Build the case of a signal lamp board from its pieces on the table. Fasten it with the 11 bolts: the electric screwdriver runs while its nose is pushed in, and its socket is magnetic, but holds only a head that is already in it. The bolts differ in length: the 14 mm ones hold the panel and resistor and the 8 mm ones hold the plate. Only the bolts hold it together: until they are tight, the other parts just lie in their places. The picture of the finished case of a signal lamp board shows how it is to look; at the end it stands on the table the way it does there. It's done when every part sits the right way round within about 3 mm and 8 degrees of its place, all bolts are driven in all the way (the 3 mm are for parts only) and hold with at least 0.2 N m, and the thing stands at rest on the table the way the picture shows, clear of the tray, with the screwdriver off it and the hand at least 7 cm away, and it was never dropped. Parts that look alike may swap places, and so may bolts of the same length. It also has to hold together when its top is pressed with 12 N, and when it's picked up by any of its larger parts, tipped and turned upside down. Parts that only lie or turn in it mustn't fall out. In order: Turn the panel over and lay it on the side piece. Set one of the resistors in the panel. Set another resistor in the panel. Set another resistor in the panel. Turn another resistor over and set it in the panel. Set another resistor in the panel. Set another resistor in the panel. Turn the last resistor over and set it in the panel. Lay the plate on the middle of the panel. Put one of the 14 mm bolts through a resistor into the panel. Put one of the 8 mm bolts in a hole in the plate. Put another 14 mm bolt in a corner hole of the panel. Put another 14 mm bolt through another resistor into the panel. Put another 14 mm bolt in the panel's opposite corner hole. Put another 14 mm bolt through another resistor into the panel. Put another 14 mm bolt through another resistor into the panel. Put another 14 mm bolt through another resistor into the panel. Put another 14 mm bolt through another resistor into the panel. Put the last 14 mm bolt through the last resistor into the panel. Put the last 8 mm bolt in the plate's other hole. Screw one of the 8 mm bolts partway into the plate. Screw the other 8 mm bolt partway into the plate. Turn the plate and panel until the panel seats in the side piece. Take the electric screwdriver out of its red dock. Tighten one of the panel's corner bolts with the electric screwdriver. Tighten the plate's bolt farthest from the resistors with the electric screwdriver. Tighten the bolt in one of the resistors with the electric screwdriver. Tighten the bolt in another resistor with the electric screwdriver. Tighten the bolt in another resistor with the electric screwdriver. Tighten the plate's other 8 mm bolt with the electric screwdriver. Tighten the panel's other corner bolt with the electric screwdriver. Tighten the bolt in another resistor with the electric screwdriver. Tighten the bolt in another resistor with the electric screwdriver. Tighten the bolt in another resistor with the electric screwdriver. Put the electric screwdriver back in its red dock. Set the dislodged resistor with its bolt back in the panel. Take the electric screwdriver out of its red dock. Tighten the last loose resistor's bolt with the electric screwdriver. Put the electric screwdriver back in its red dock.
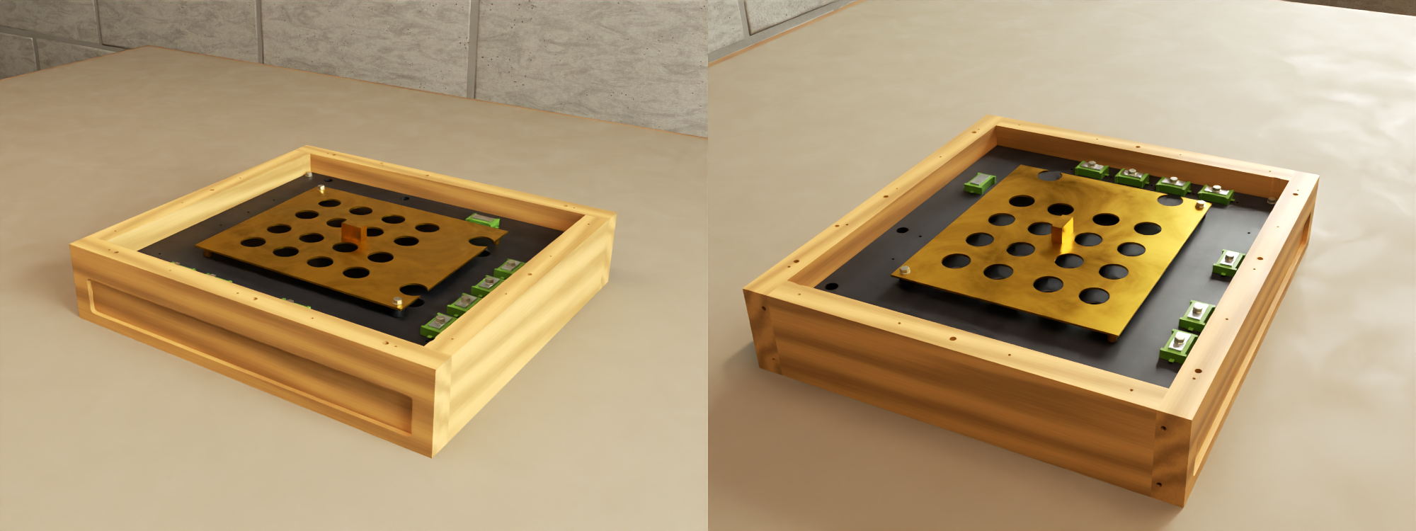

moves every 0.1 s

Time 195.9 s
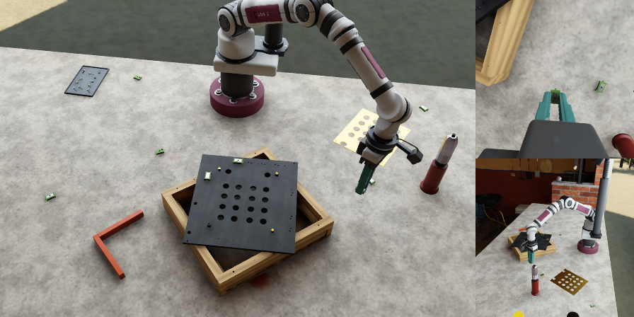C548 R570728428488599492559514580012

R481477492491482520500
R481477491491482521500
R481477492492483522500
R481476492492484523500
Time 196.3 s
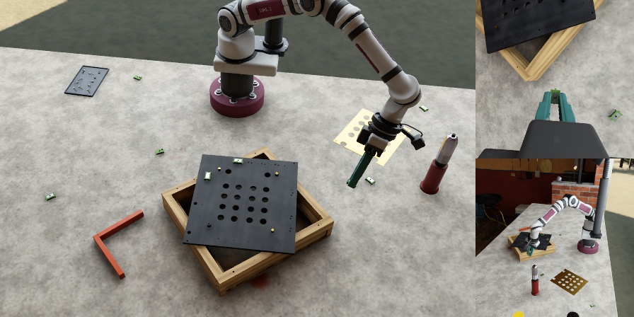C548 R562718425465590473528537588012

R481475491492484523500
R481475491492485524500
R481474491492485525500
R482473491493486525500
